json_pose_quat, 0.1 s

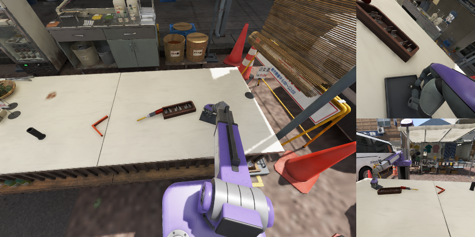R 686 -125 771, 0 0 -100, 95 30 0, 0, tips 18 36 104, 19 59 104, 7 37 87, -9 31 79, -18 32 71. Base. Head -5 54. Camera 29 164 1653, 58 -5 -81, -9 -100 0
{"arm": {"position": [0.686, -0.125, 0.771], "rotation": [0.002, -0.591, -0.807, -0.001], "gripper": 0.000, "thumb": [0.018, 0.036, 0.104], "index": [0.019, 0.059, 0.104], "middle": [0.007, 0.037, 0.087], "ring": [-0.009, 0.031, 0.079], "little": [-0.018, 0.032, 0.071]}, "base": [0.000, 0.000, 0.000], "head": [-0.088, 0.942]}

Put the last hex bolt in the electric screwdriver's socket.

{"arm": {"position": [0.686, -0.115, 0.768], "rotation": [0.003, -0.589, -0.808, -0.003], "thumb": [0.017, 0.036, 0.104], "index": [0.019, 0.060, 0.104], "ring": [-0.009, 0.031, 0.078]}}
